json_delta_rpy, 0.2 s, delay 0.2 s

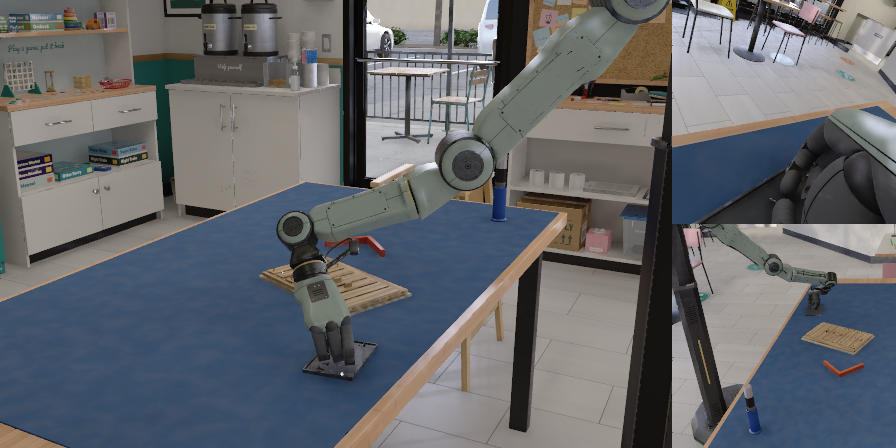R 585 52 7, -24 5 -97, -2 100 6, 0, tips 22 43 128, 24 70 130, 8 53 89, -13 48 79. Base. Camera 757 1294 637, -12 -95 -28, -99 12 -1

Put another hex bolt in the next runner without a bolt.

{"arm": {"position": {"x": -0.1, "y": -0.2, "z": -1.5}}}
